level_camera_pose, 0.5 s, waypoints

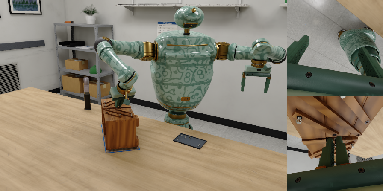R -118 429 1137, -27 82 51, -88 1 -48, 6. L 563 353 1183, 0 100 1, -98 0 18, 100. Base. Camera 626, 1 32 95, 100 -2 0
R470607534473582551412501452006 L641588546500600501402500518100 B500500500

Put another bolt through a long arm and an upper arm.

R470608534473582551412501452000 L641588546500600501402500519100
